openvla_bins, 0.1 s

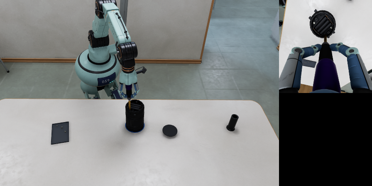R -55 5 1253, -1 76 65, 2 65 -76, 21, tips 0 -19 146, 17 10 146, -15 9 145. Base. Camera 1109, 1 -75 -66

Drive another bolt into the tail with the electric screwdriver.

128 128 128 128 128 128 37 128 128 128 128 128 128 128 128 128 128 128 128
